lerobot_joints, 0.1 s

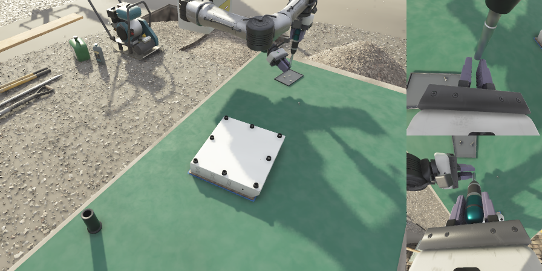R joints 89 23 -81 102 91 -98 -3, 490 -40 288, 0 1 -100, 99 -14 0, 31. L joints 86 13 -128 117 -4 -75 -61, 474 -33 114, 83 -39 -41, -42 -91 0, 13. Torso joints 314. Base. Camera 667 -1350 878, -32 63 -70, 89 45 -1
{"right_j1.pos": 89.1, "right_j2.pos": 22.7, "right_j3.pos": -81.0, "right_j4.pos": 101.6, "right_j5.pos": 91.0, "right_j6.pos": -98.2, "right_j7.pos": -2.8, "right_grip.pos": 33, "left_j1.pos": 85.9, "left_j2.pos": 13.1, "left_j3.pos": -127.9, "left_j4.pos": 117.1, "left_j5.pos": -4.5, "left_j6.pos": -75.4, "left_j7.pos": -61.3, "left_grip.pos": 14, "t1.pos": 314.4, "forward.pos": 0.0, "left.pos": 0.0, "turn_left.pos": 0.0}

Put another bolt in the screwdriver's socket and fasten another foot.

{"right_j1.pos": 89.2, "right_j2.pos": 22.7, "right_j3.pos": -81.0, "right_j4.pos": 101.5, "right_j5.pos": 91.0, "right_j6.pos": -98.3, "right_j7.pos": -2.9, "right_grip.pos": 0, "left_j1.pos": 85.9, "left_j2.pos": 13.1, "left_j3.pos": -127.9, "left_j4.pos": 117.1, "left_j5.pos": -4.5, "left_j6.pos": -75.3, "left_j7.pos": -61.3, "left_grip.pos": 15, "t1.pos": 314.4, "forward.pos": 0.0, "left.pos": 0.0, "turn_left.pos": 0.0}
